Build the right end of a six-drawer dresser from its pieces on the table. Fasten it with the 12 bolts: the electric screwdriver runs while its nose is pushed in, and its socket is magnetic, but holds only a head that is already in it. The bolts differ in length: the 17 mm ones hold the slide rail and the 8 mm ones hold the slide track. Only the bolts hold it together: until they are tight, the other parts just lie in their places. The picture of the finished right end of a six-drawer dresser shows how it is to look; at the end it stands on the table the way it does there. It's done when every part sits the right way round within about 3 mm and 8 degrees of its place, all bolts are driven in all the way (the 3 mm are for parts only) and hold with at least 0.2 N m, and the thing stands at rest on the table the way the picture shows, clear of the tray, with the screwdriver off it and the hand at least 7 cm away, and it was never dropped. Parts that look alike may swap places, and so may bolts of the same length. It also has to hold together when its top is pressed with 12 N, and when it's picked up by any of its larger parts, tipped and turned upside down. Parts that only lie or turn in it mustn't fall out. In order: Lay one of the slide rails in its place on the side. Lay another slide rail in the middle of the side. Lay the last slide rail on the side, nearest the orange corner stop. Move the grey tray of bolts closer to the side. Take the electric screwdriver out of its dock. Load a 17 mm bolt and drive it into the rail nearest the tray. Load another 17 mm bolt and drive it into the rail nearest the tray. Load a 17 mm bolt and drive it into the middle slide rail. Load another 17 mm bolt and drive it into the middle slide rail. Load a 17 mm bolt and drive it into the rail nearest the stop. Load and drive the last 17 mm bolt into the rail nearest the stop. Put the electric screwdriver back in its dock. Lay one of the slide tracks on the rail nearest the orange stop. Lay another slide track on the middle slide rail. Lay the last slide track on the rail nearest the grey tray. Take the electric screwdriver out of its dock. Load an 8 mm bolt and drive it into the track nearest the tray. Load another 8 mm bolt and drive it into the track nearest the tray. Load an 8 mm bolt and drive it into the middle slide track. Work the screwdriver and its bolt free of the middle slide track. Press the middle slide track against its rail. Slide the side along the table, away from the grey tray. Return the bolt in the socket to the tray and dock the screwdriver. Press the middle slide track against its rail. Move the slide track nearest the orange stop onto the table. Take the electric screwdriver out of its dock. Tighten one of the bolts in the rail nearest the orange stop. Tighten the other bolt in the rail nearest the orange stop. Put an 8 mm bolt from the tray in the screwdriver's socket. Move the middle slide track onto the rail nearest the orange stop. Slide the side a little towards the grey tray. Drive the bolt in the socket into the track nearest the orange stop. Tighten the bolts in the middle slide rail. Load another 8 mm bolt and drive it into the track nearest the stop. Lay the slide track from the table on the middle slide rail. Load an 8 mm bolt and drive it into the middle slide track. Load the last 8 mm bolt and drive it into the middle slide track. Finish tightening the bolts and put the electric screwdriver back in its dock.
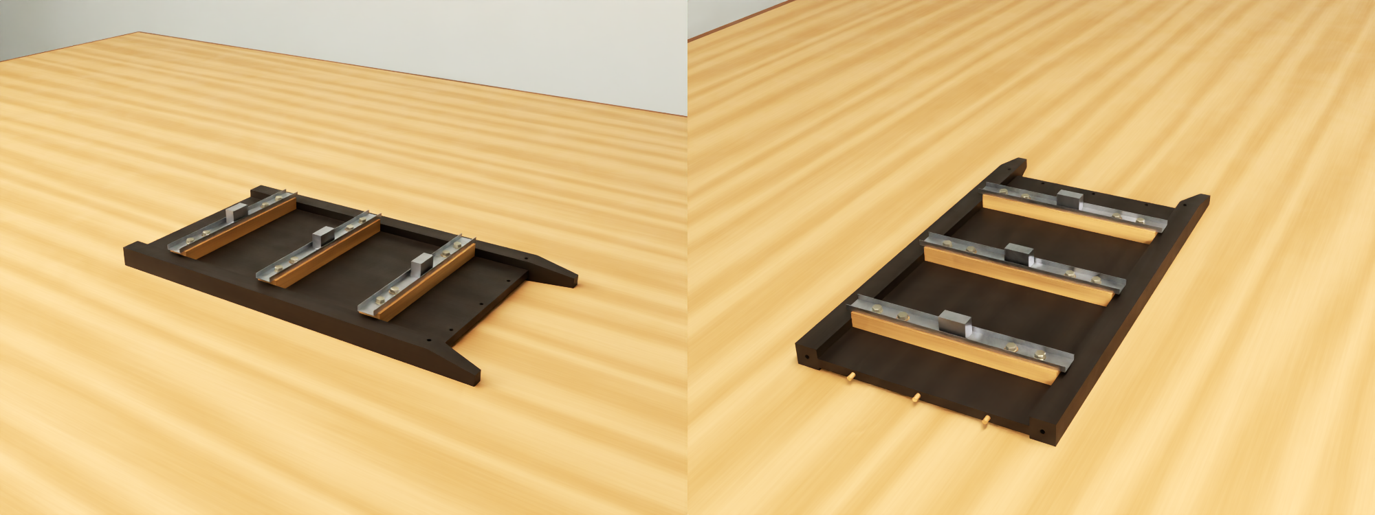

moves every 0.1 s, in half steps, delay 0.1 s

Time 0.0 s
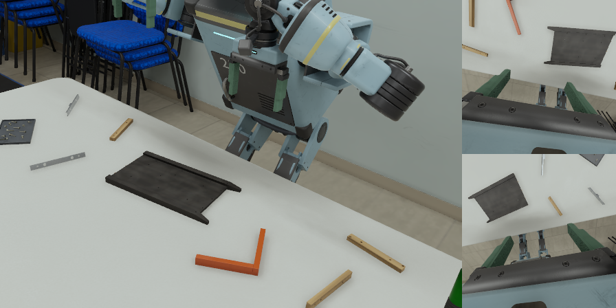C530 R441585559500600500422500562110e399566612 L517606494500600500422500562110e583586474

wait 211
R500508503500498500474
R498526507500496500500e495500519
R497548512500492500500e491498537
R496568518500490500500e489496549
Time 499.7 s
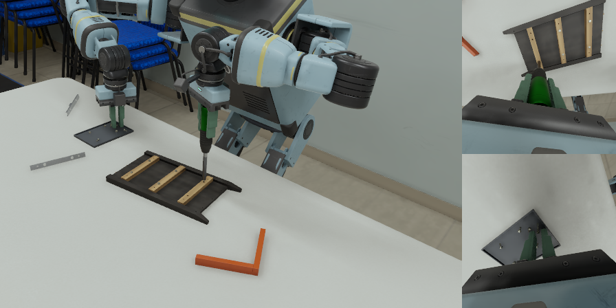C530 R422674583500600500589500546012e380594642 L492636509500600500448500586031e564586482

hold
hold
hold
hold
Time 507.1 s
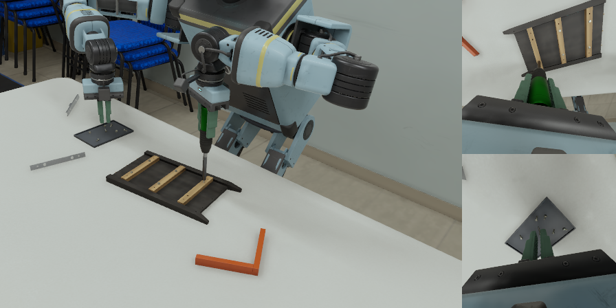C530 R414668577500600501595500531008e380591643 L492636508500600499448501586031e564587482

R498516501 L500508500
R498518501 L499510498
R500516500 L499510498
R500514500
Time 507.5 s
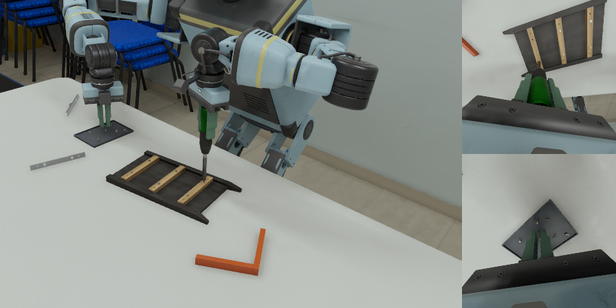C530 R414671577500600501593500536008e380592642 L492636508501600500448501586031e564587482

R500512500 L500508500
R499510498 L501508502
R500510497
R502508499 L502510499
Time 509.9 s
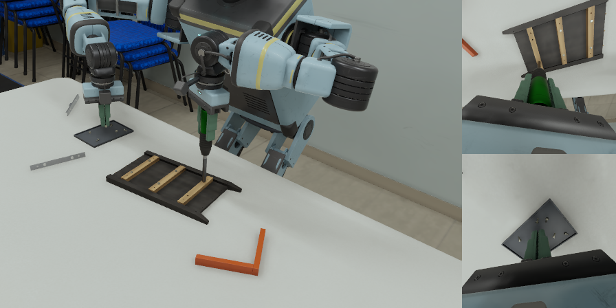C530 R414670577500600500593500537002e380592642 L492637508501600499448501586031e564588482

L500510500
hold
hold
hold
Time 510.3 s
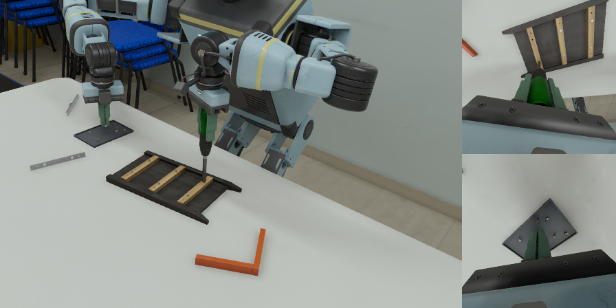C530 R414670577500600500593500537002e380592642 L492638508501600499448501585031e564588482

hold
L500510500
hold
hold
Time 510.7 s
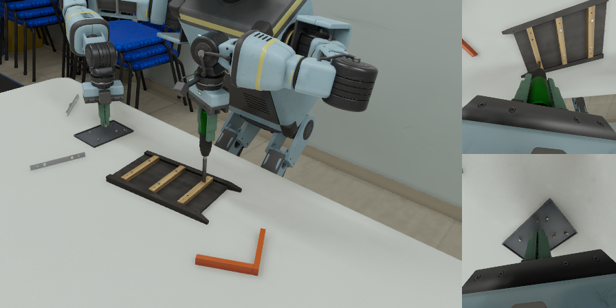C530 R414670577500600500593500537002e380592642 L492638508501600499448501586031e564588482

hold
hold
hold
hold
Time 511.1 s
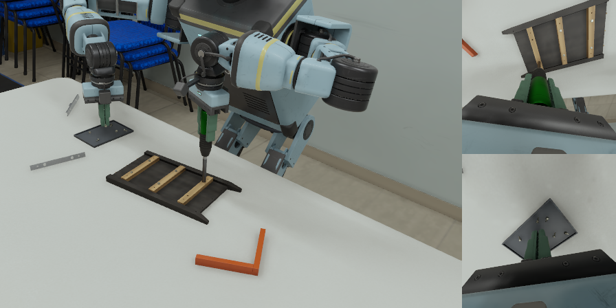C530 R414670577500600500593500537002e380592642 L492638508501600499448501586031e564588482

hold
L500510500
hold
hold
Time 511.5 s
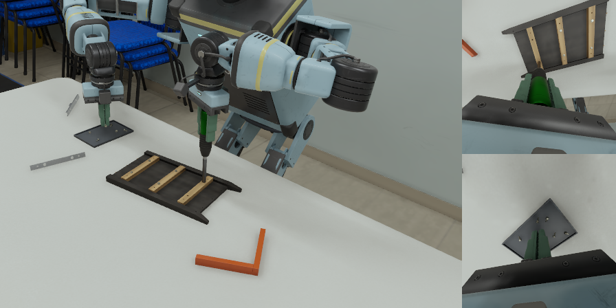C530 R414670577500600500593500537002e380592642 L492638508501600499448501586031e564588482

L501510502
hold
hold
hold
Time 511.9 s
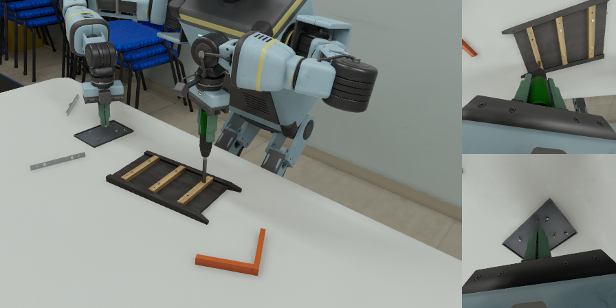C530 R414670577500600500593500537002e380592642 L492638508500600499448501585031e564588482

hold
L502510499
hold
hold
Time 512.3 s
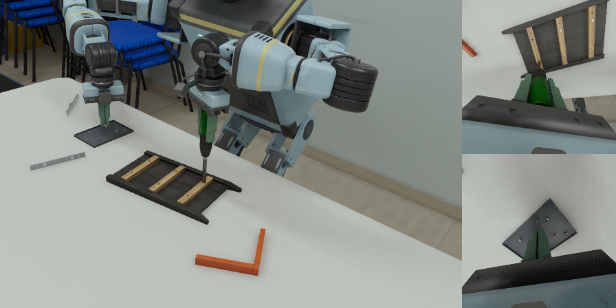C530 R414670577500600500593500537002e380592642 L492638508500600499448501586031e564588482

hold
L500508500
L500506500
L500504500
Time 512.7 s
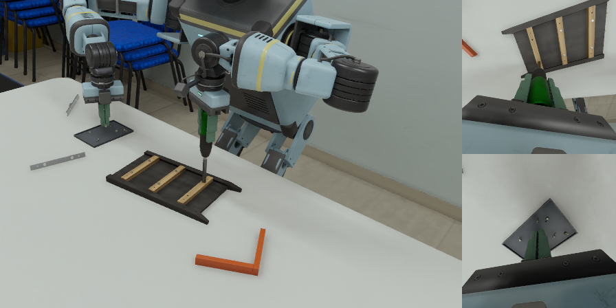C530 R414670577500600500593500537002e380592642 L492638508500600499448501586031e564588482

L502502499
L502500499
hold
hold
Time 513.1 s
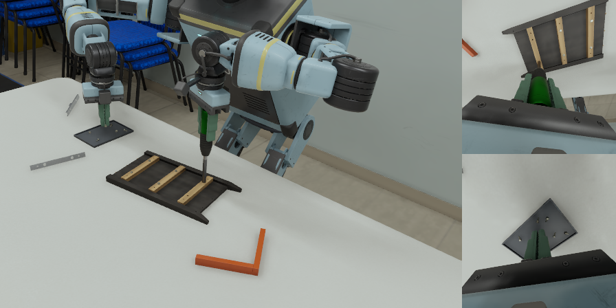C530 R414670577500600500593500537002e380592642 L492638508500600500448500586031e564588482

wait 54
R500494500 L500504500
R500474500 L500502500
R504452492496498495500e503476510 L498502497503500498500
R523436467483490481500 L494502489509500495500
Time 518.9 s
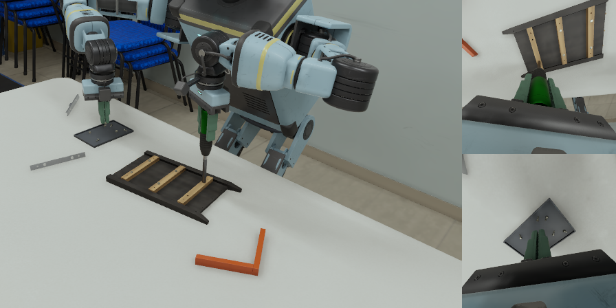C530 R414666577500600500593500537002e380591643 L492637508500600500448500586031e564588482

R542432443470484465500 L489504483515500491500
R556434432459478453500 L485506474521500488500
R563434424448476449500 L482508471526500485500
R569440419444478450500 L481508469528500484500
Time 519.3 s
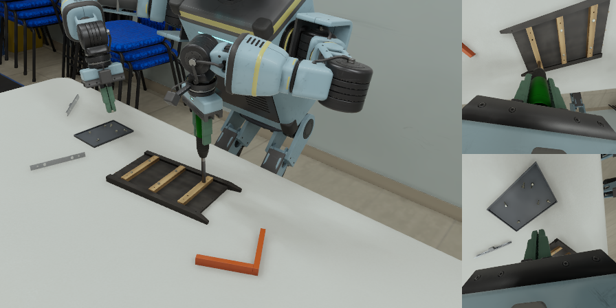C530 R423652565528594478585486550002e380590647 L489638504508599513448493585031e561588482

R572448414442480451500e498538497 L481510469528500484500
R573454408441480452500 L481512469529500485500
R571460405441484457500 L484512472526500488500
R566472406443488458500 L488508479518500491500
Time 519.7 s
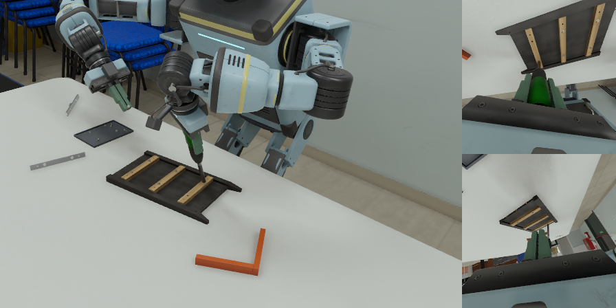C530 R439641546562562452570484569002e380598646 L485640497520592534446482582031e552593482

R566486411445492462500 L492502486511500494500
R566494416449494466500 L495494494506500498500
R562498427456498473500 L500486500
R545502450474500482500 L502480503498500501500e504482499
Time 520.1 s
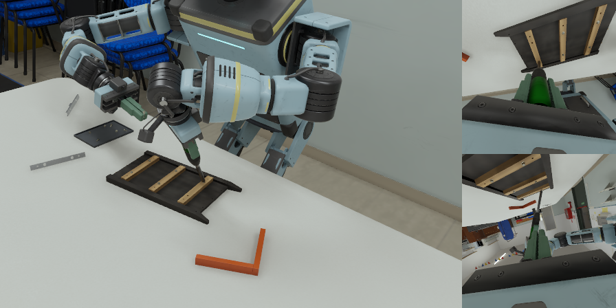C530 R453638528577523440562495578002e383620635 L484640495524588541446477581031e547595483

R526504472488500491500e518534474 L501474507494498502500
R519502483495500496500 L493466513492498503500
R518500484494500499500 L483454518489500506500
R519506485496500498500 L478446527485502509500
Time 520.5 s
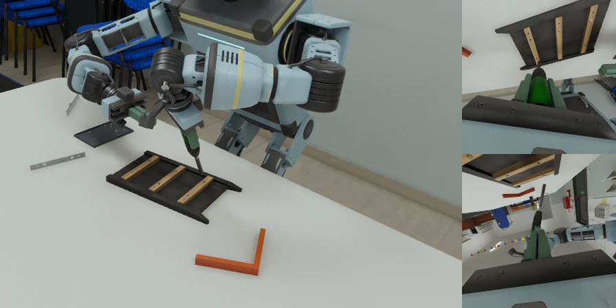C530 R458638521578512438562498578002e388630628 L483634497521591537445480581031e548590483

R515500483496500498500 L471428535480500513500
R515500486496500498500 L470418536477500513500
R516500488498500497500 L468416534477500513500
R516500488 L470418536477500513500
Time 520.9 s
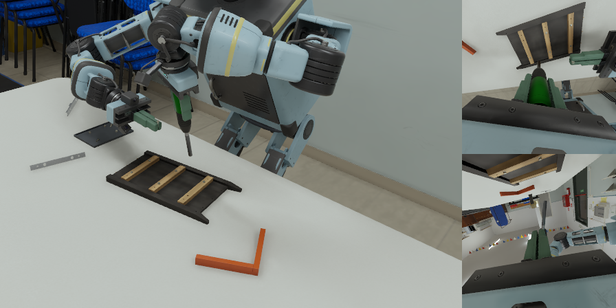C530 R462638518578509438562500578002e390633624 L477619504513597522447488584031e546581485

R516500488 L471420538477500513500
R514502489 L467420536478500514500
R513502490 L464432533480500513500
R509502493 L464462523486500508500e473464524
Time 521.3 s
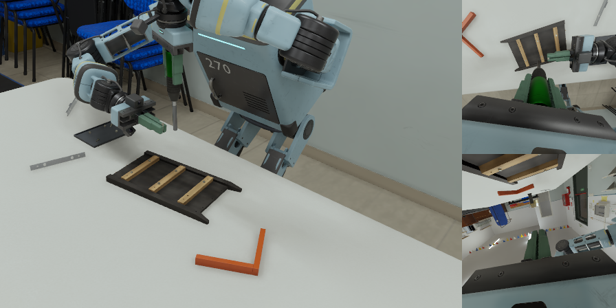C530 R465639515578509438562499578002e392634621 L470602511503600505448497585031e541570489

R508500494 L468488514492500503500
L481498505
R502498499
hold
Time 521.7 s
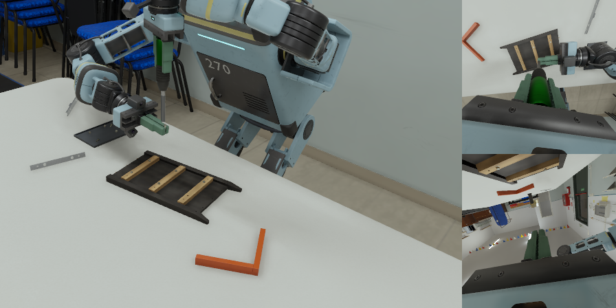C530 R466639514578509438562499578002e392634619 L465599514501600500448501585031e535565493

hold
hold
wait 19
L501500502
L504502505
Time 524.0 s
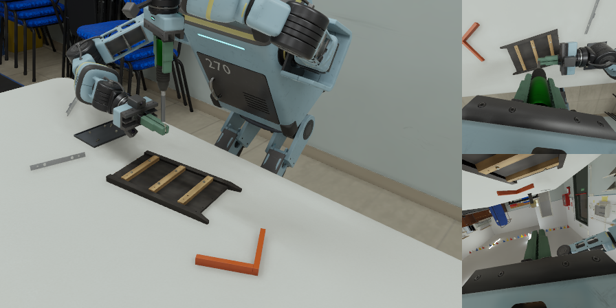C530 R466639514578509438562499578002e392634619 L465599514501600500448500585031e535565493

L506502505
L505504504
L504506502
L501506502
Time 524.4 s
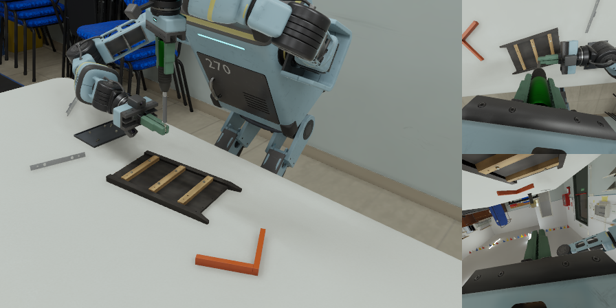C530 R467639514578509438562499578002e392634619 L466600515500600500448500585031e536565492

L500506500
L500506500
L500508500
L500510500
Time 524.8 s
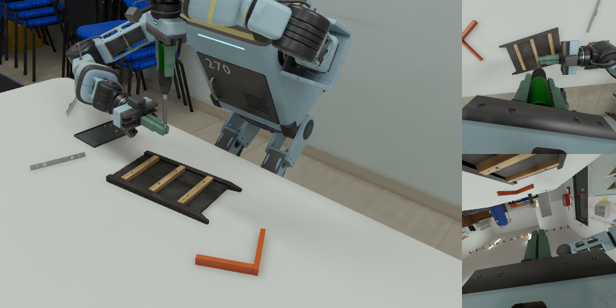C530 R467639514578509438562499578002e392634619 L466601515501600500448500585031e536566492

L500512500
L501512502
L501512502
L500512500
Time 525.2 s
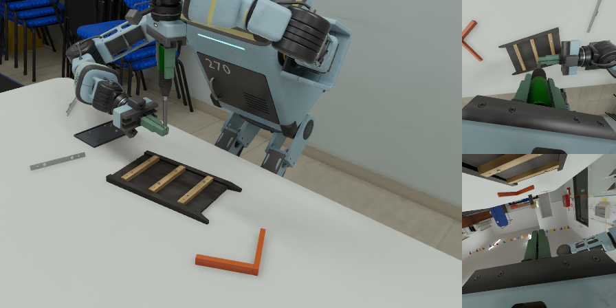C530 R466639514578510438562499578002e392634619 L466603515500600500448501585031e537567492

L498512501
L498510501
L498506501
L498502501
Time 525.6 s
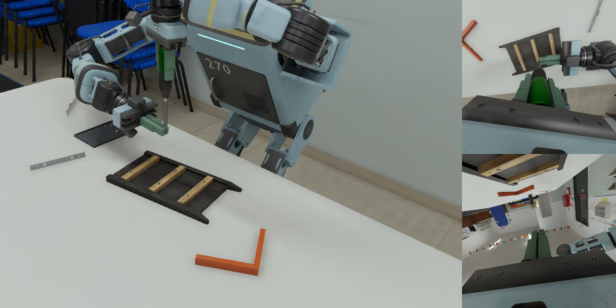C530 R466639514578510438562499578002e392634619 L466604515501600499448501585031e536567492

L498498501
L498494501
L498494501
hold
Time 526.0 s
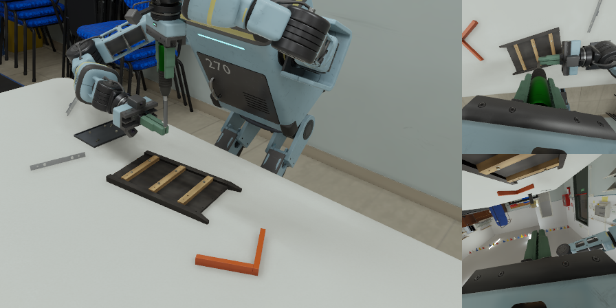C530 R466639514578509438562499578002e392634619 L466602514501600499448501585031e536567492

hold
hold
hold
hold
L498498501
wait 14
L500496500
hold
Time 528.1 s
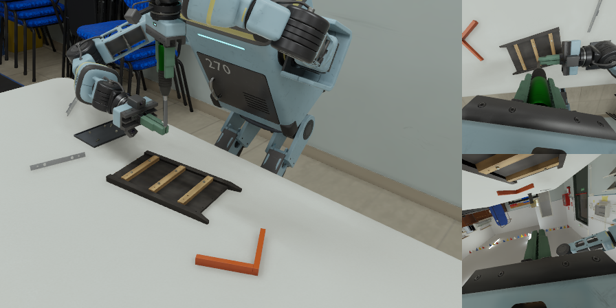C530 R466639514578509438562499578002e392634619 L466602515501600499448501585031e536567492

hold
hold
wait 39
R500502500500500500515
R500502500500500500507
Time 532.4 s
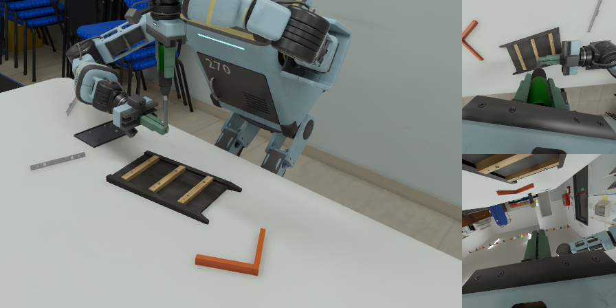C530 R466638514578509438562499578002e392634619 L466602515501600500448501585031e536567492

hold
hold
hold
hold
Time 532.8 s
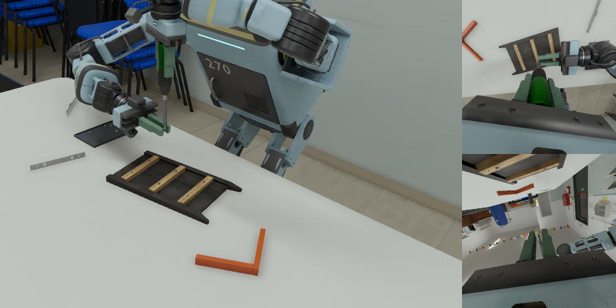C530 R466639514578509438562499578008e392634619 L466602515500600500448500585031e536567492

R498498501
R487496510
R474492522500500503540
R458488540496498511540
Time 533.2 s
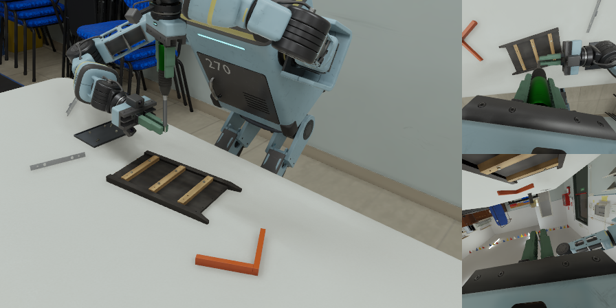C530 R465638516578509438562499578008e392634620 L466602514501600500448500585031e536567492

R443488554494496522540 L502500499
R436496565492494542540 L510510490
R437504572488488560531 L519524475
R437512579485482572500e470414566 L534540456e544524479
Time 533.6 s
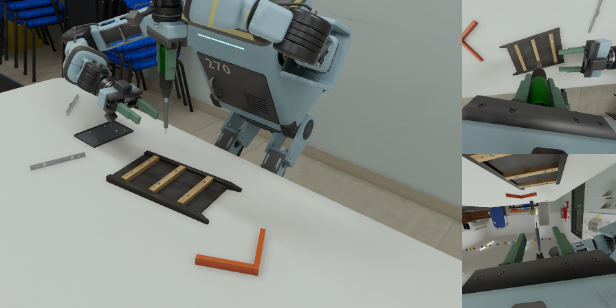C530 R452637528576524440558518580060e386626632 L467604513501600500448501585031e537568491

R435520583486476577500 L543550441
R434516584489468577500 L548556435
R434512581491462577500 L548554438
R437510579493458573500 L535544453
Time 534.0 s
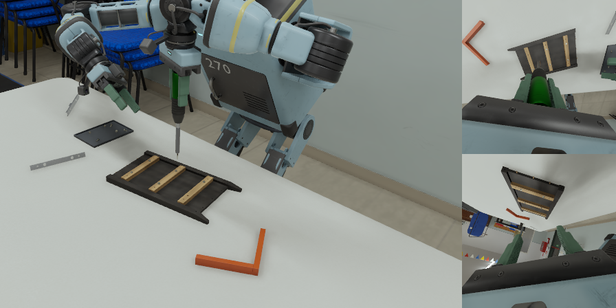C530 R438640546564558449522550584070e381610646 L476615501500600500448500585031e548575486

R438510580498454570500e498456534 L521534471
R436508585501448567500 L513524480e519508495
R436506587506444564500e503468530 L511520484
R433506587511442560500 L509518485
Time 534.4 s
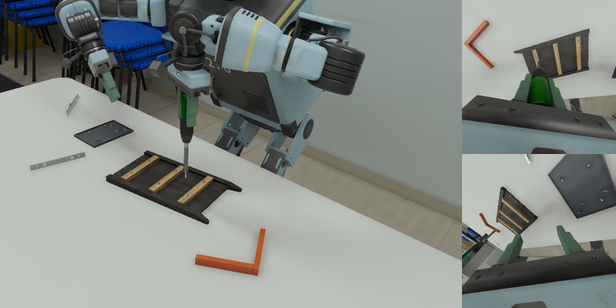C530 R425641564542584467466549580070e381601655 L481622494500600500448500585031e555580484

R435510586514440557500 L509526488
R437502582519438554500 L504518492
R442502575523440546500 L503520498
R454500561521452534500 L500518500
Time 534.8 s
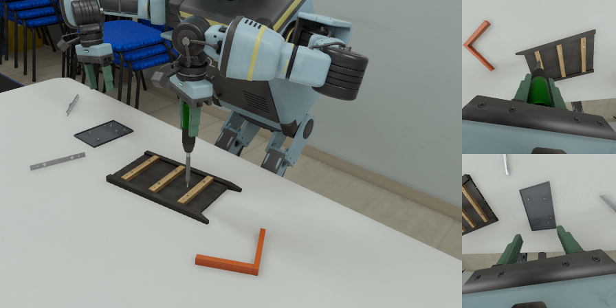C530 R411643581514598489420518558070e382597661 L482627492501600500448500585031e558582483

R466500544517464525500 L499514498
R481500525510480513500 L499506498
hold
hold
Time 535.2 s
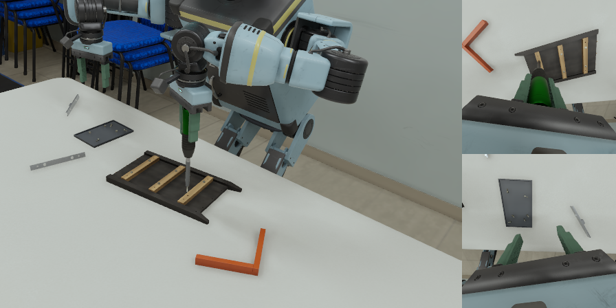C530 R405643590501600500408501540070e382596663 L482630492501600500448500585031e558584483

hold
hold
hold
hold
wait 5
